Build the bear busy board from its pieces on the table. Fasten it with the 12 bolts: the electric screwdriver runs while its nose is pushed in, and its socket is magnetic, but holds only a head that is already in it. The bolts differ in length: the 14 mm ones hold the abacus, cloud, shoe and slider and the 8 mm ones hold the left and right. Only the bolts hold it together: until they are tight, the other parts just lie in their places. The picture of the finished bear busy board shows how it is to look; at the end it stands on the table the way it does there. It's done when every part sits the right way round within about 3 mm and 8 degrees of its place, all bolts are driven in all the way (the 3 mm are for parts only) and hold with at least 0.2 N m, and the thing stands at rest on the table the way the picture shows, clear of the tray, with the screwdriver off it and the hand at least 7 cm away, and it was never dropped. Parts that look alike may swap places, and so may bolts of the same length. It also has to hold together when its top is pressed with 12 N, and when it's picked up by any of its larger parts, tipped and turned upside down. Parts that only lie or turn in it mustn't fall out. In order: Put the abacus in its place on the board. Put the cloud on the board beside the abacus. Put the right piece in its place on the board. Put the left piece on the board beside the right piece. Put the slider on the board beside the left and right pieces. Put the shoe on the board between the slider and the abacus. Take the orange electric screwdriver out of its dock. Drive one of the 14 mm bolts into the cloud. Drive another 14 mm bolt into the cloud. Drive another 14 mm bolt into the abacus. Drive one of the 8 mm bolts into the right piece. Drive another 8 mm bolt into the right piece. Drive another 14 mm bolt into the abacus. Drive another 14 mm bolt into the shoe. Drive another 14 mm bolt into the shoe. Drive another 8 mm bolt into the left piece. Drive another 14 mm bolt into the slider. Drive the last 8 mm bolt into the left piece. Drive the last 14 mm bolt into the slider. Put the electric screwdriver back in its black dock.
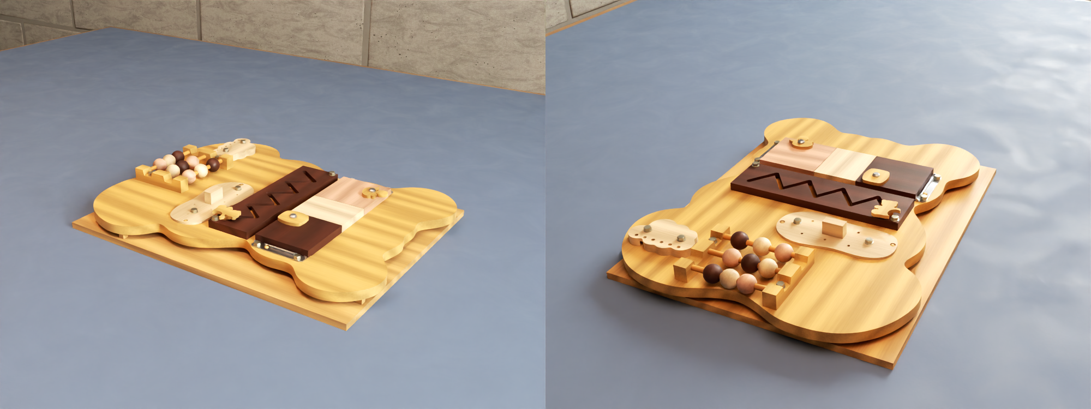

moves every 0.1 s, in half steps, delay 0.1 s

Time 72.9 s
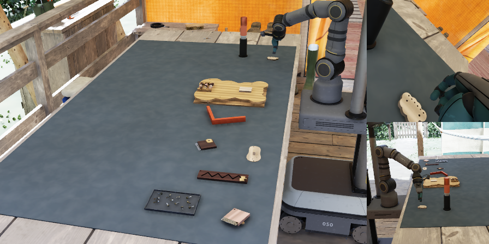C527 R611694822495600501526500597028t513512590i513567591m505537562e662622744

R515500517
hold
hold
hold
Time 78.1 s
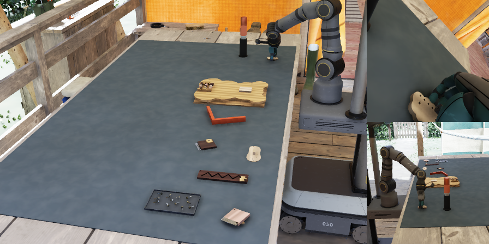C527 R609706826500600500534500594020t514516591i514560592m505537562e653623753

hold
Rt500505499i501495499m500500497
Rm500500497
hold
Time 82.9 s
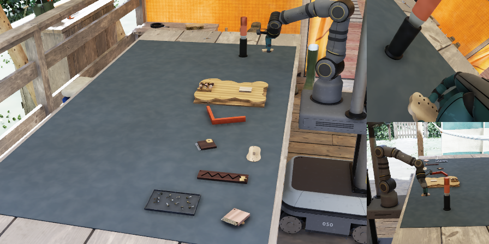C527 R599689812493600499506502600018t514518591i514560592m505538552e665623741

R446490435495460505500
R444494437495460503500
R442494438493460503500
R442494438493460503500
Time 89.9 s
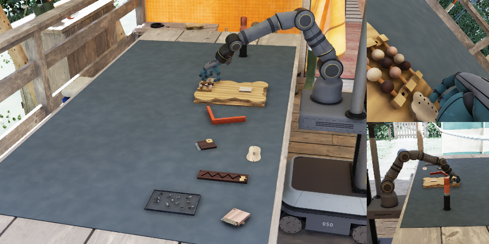C527 R524701746500600499403500526020t514517591i514561592m505538552e625632749

hold
Rt500499500m500499504
Rt499499500i499502500m500498506
Rm500499507
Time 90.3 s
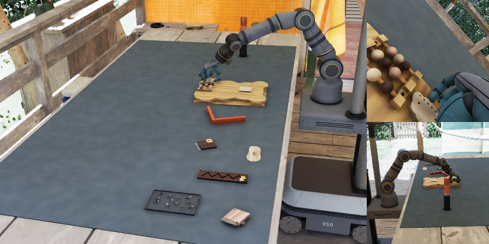C527 R524701746500600499403500526023t514514591i514563592m505537554e625632749

R500496500t499499500i499502500m500500505
R500490500t500497500i500504500m500500504
R502482502t500497500
R505470507i500502500
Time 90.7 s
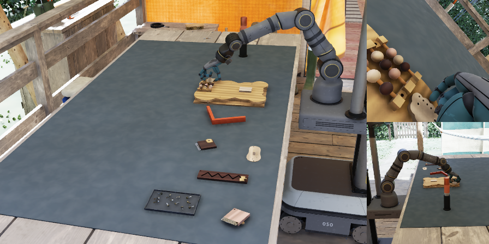C527 R524700746500600499403500526027t513512591i513567592m505536561e625632749

R511458515500498500500m500500501
R519452525500496500500
R524452530500494500500
R521468525
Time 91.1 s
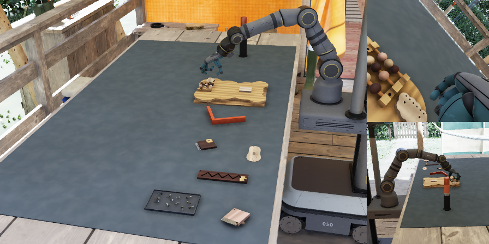C527 R526693749500600499403500524029t513511591i513568592m505536562e628630750

R511484515
hold
hold
hold
hold
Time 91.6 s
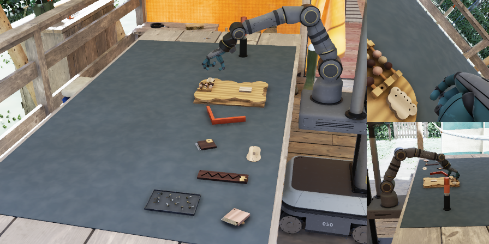C527 R528690751500600499403500523029t513511591i513568592m505536562e631629751

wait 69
B500501500
B499506500
B498514500
B497524500
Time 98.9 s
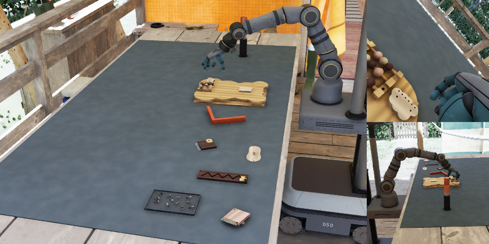C527 R528690750500600499403500523029t513511591i513568592m505536562e631629750

B496533499
B495541499
B495548499
B494554499
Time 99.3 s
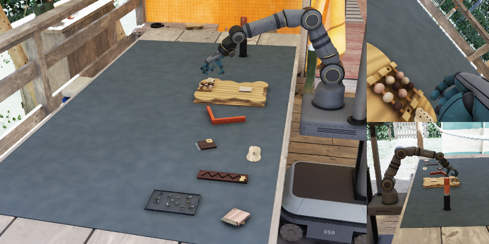C527 R526689735500600499403500523029t513511591i513568592m505536562e629629736

B493559499
B492564500
B492567500
B492569499
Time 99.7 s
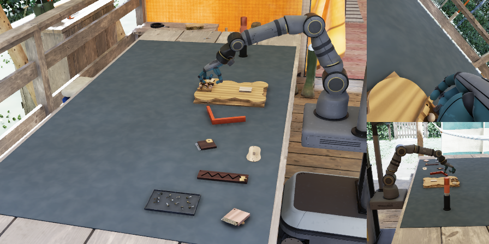C527 R522690709500600499403500523029t513511591i513568592m505536562e626629711

B492570499
B492569499
B492567499
B493564499
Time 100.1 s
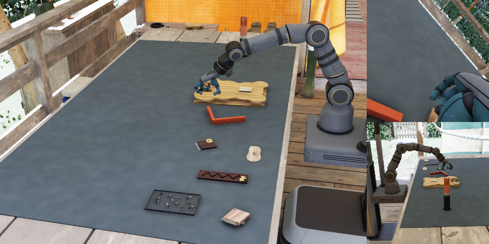C527 R518690679500600499403500524029t513511591i513568592m505536562e621629681

B493559499
B494554499
R502498502 B495547499
B495540499
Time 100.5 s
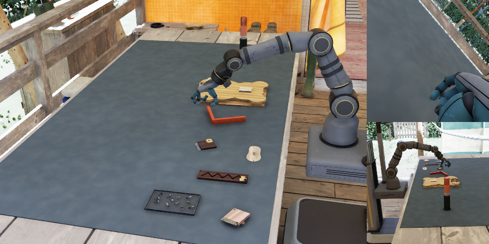C527 R514689655500600499403500524029t513511591i513568592m505536562e618629656

B496532500
B497523500
B498514500
hold
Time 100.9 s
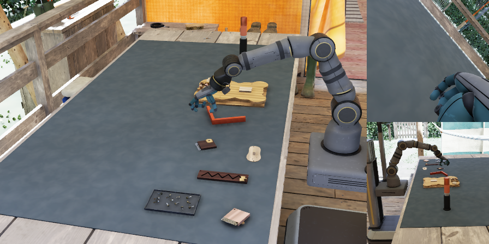C527 R512689642500600499403500524029t513511591i513568592m505536562e616629641

hold
hold
hold
hold
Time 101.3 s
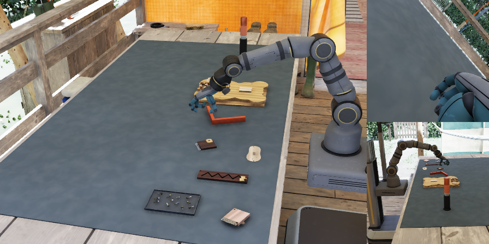C527 R513689642500600499403500524029t513511591i513568592m505536562e615629640

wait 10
Rt500499501i500501502m500500501
Rt501496506i500506508m500501511
Rt502489512i502514512m499511529
Rt501483511i503518509m498536539
Rt499484506i505513504m499546530
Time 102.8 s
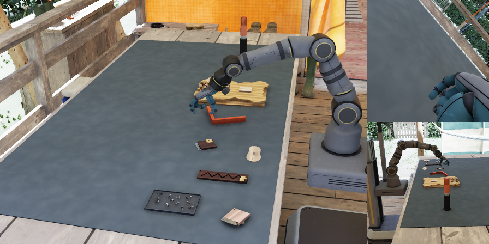C527 R512689642500600499403500524038t514506598i513576600m505537576e615629640

Rt499490501m500540513
Rt499496499m500523501
hold
Rm500504500
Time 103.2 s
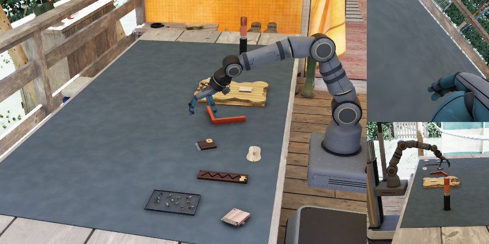C527 R512689642500600499403500524081t513490604i518589604m504585606e615629640

Rm500502500
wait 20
R500500500500502500500t500507502i500495501m500497500
R503500486500514500500t500511502i500490501m500492500
R508500471500530500500i500493500m500487500
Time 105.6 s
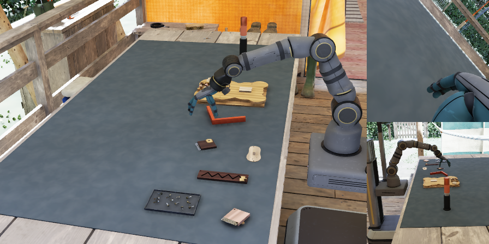C527 R513689642500600499403500525081t513493604i518585605m503588605e615629640

R511500457500540500500i500496500m500494500
R512500455502544502500t500504500i500496500m500495500
R510500453502546502500t500505500i500495500m500498500
R510500453502546500500t500516500i499488500m500494500
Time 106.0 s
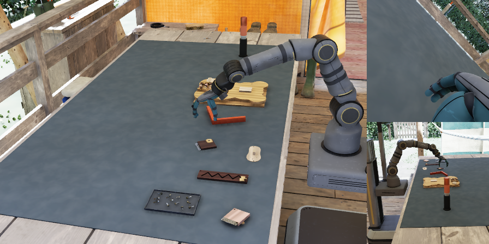C527 R514690634500600500412500548064t513502605i518578605m503578605e615629635

R510502455502546500500t501525498i499483500m500491500
R510502455502544500500t500496499i500503500m500499500
R510502455500544502500m500503500
R510502455500544500500t499485500
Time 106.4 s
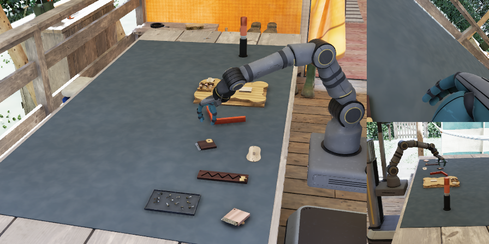C527 R516690626499600501429499571045t513513605i517570606m503573605e612631630

R510504455500546500500
R510504455502546500500
R512504455502544500500t500499500
R512502455502544500500
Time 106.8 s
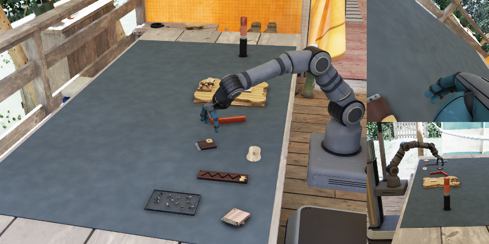C527 R518691617499600502452498588061t512503604i518576605m503576605e607635624

R512502453500544500500
R510502455500544500500
R507502469500530500500
hold
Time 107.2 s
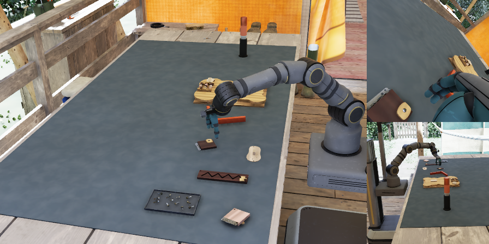C527 R520691609499600502478497598061t513503604i518576605m503576605e601642617

R502500498500504500500
hold
hold
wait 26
R493512503500498500500
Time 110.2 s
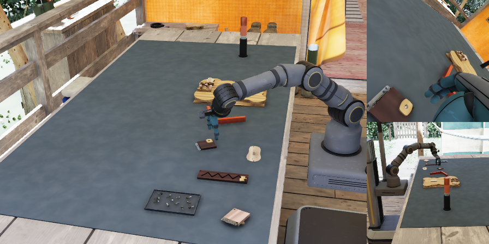C527 R520691608499600503481497598061t513503604i518576605m503576605e599645615

R483532504500494500500
R478544506500494500500
R481544504500494500500
R489536504
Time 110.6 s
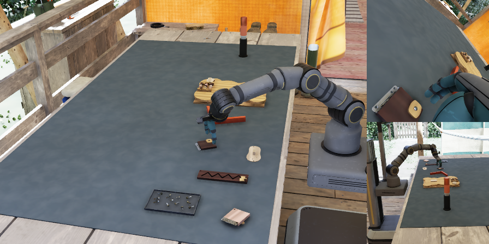C527 R517697608499600503479497598061t513503604i518576605m503576605e597647615

R495528503
R500520502
R502514502
R502508502
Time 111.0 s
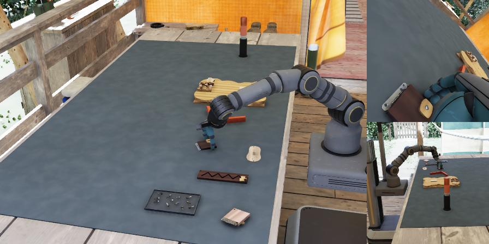C527 R516702608499600503478497597061t513503604i518576605m503576605e596648615

hold
R500504500
hold
R500504500500500500500
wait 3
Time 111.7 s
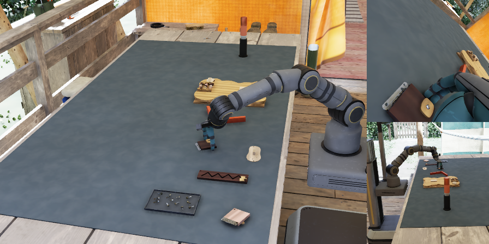C527 R516702608499600502478498597061t512502604i518576605m503576605e596648615

Rt500504500i500497500m500497500
Rt500506500i500495500m500495500
Ri500495500m500495500
R500502502t500506500i500495500m500495500
Rt500506500i500495500m500495500
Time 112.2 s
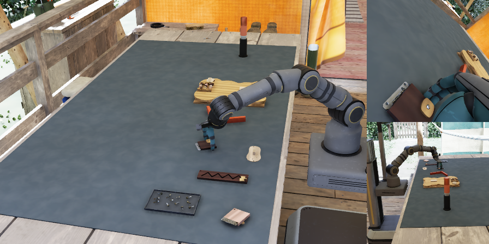C527 R516702608499600502478498597054t512505604i518571605m503571605e596648615

Ri500495500m500495500
Rt501503500i500499500m500499500
Rt501507500i500497500m500499500
Rt501512499i500493499m500497499
Rt501512499m500496499
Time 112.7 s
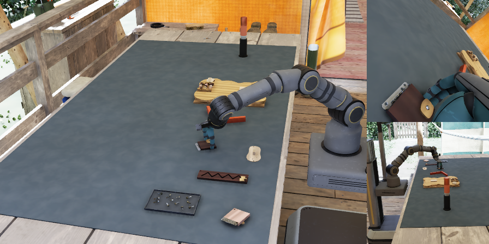C527 R516702608499600502478498597045t513510604i518567605m503568605e596648615

Rt501512499i500493499m500495499
Ri500493499
Rt501512499
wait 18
Rm500497500
hold
hold
hold
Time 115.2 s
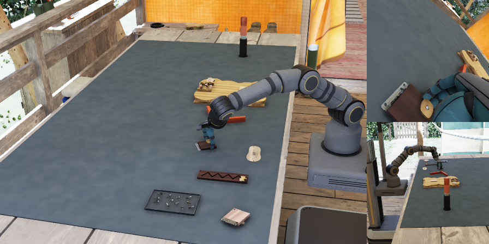C527 R516702608499600502478497597042t513511604i518565605m503566605e596648615

Ri499494500
Rt501512499
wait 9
Rt501511499
R502502502t501509499i500495499
R502500502t501508500i500496500m500498500
R500496502t501507500i500497500
R500490502
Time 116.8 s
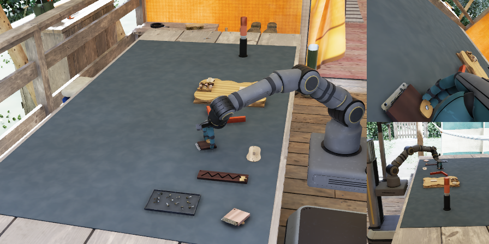C527 R516702608499600503478497597042t513511604i518565605m503566605e596648615

R499480504t500506500i499497500
R501470504t500505499
R503462507498498500500
R504458511497496497500
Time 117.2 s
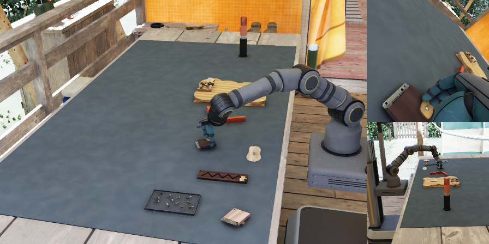C527 R516699608499600503478497597042t513511605i518565605m503567606e597647615

R507456524493494496500
R510456541491492494500i500498500
R514456560487486493500t499505500
R515458573484482490500
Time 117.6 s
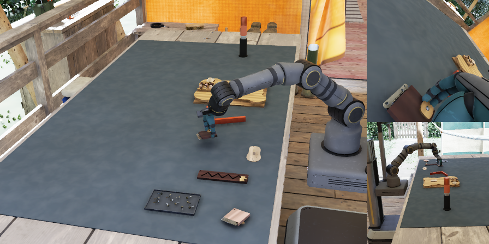C527 R517692612501600499474501597042t513511604i518565605m503567606e599643618

R519462584479478491500
R522468591479474491500
R525472591479472493500
R525476591481470494500
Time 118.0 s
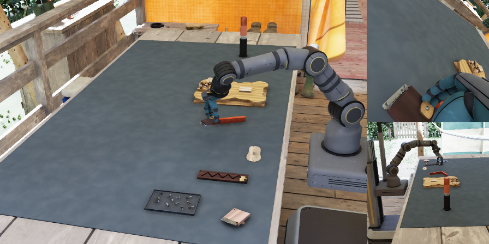C527 R521685626507599488462514592042t512511605i518565606m503567606e606635628

R525478591482470496500
R527482592484468497500
R529484592486468499500
R529486592488468499500
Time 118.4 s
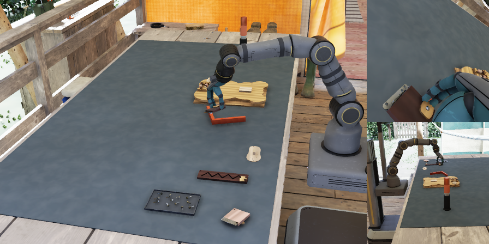C527 R526681642513597479446525580042t512511605i518565606m503567606e614629636

R531490593490466500500
R535494593492466500500m501497499
R539498594495466503500
R541500595499466506500
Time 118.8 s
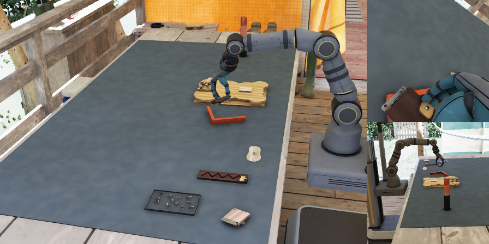C527 R532679658518595475431530565042t512511605i518565606m503567606e620627641

R544502591500466508500
R546504590502466509500
R547508588505468513500
R549512588509470516500
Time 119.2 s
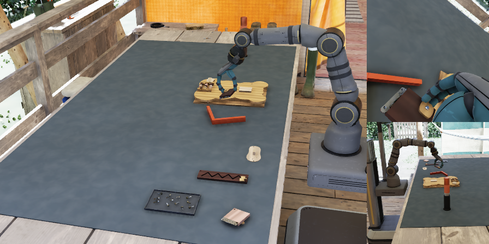C527 R540679675519596478417527549042t512511605i518565606m504567605e626625644

R549516586510472519500
R549520584512474519500i500499500
R550524580514476519500t501504500i500497500m500497500
R549528576514480519500
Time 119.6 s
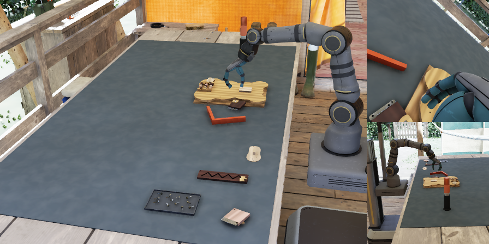C527 R548682691511599487407515534036t512515604i518563605m504564605e631624645

R489494483497506495500t500503499i500497499m500497500
Rt500503499i500497499m500497500
hold
R495498495498502498500
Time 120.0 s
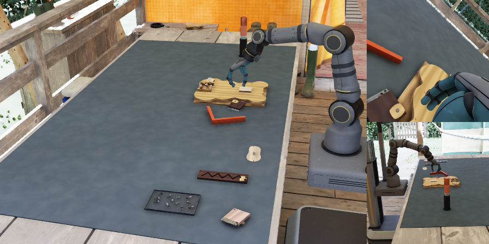C527 R550683693509599488406512532029t513519604i518560605m504561605e632624645

Rt500501500i500499500
Ri500499500m499499500
hold
Rt500501500i500499500m500499500
R500492500t500499501i500501501m500501501
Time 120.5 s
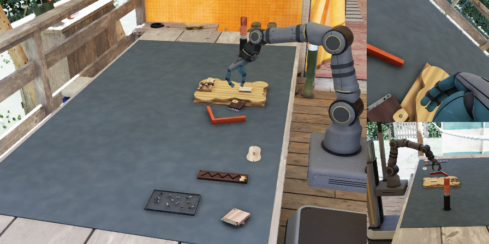C527 R549683692510599488406513533026t513520604i518558605m503559605e631624645

R500480500t500492501i500509501m500508501
R500470500t500484501i500516501m500515501
R500466502t500484500i500516500m500515500
R500472502
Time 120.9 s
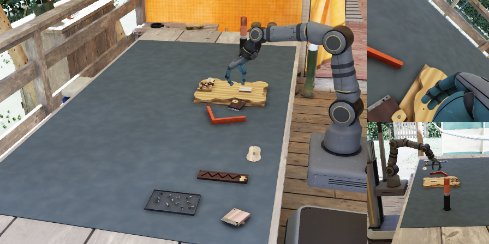C527 R549680692510599488406513532040t513513605i518566606m503566606e632624645

hold
hold
hold
hold
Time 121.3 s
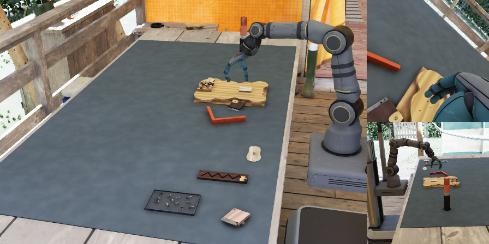C527 R549676692510599488406513533061t513503604i518576605m503576606e632624645

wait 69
R502508498502504502500
R512532492509516508500
R522556484516526514500
R529570480521534515500
R527566481519532514500
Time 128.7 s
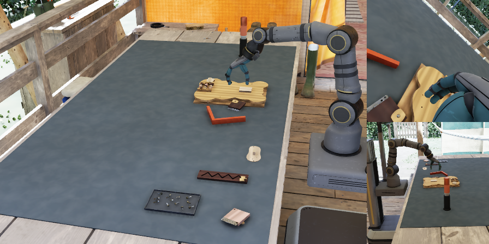C527 R551681691505600492409508541061t513503604i518576605m503576606e636623641

R517542489512520511500
R507518495
R500504500502502500500
hold
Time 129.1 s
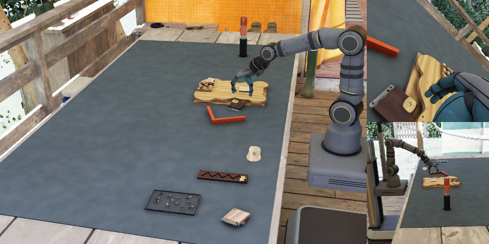C527 R554690689497600500416498554061t513503604i518576605m503576606e642622637

hold
hold
hold
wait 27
R492514498
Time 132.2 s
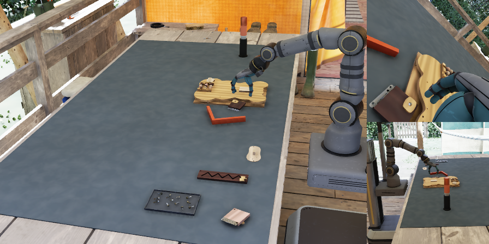C527 R554690689498600501416498554061t513503604i518576605m503576606e642622637

R482532496
R477544495
R478544497
R486536499
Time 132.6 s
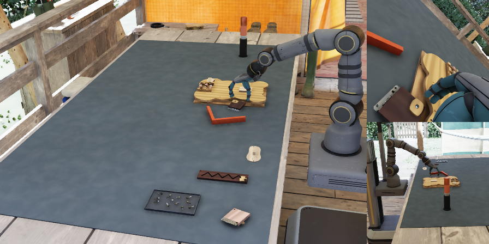C527 R551696688498600501416498554061t513503604i518576605m503576606e639622638

R494530499
R500522500
R500516502
hold
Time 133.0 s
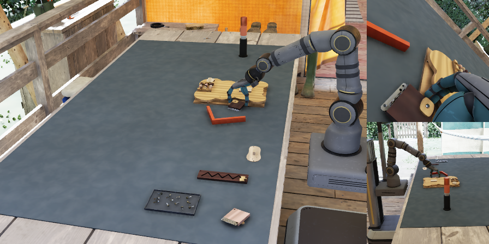C527 R550701688497600501416497554061t513503604i518576605m503576606e636623640

R500508502
Rm500501500
hold
hold
Rm500502500
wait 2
Rt500504500i500497500m500497500
R500504502t500506500i500496500m500495500
